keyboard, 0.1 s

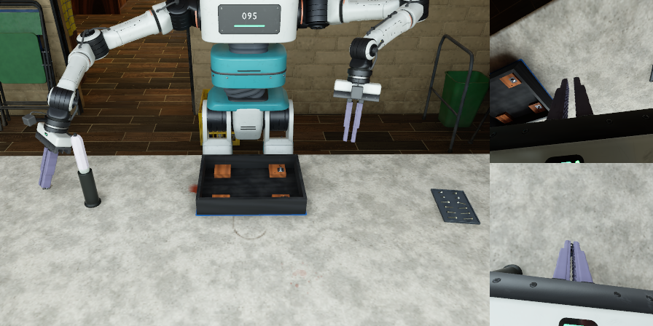R -592 732 991, -31 90 -30, -71 0 70, 5. L 317 632 1088, -7 96 -26, 97 0 -25, 12. Base. Camera 781, 0 56 83, 100 0 0

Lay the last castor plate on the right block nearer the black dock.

R> d21 r1 w9 x1
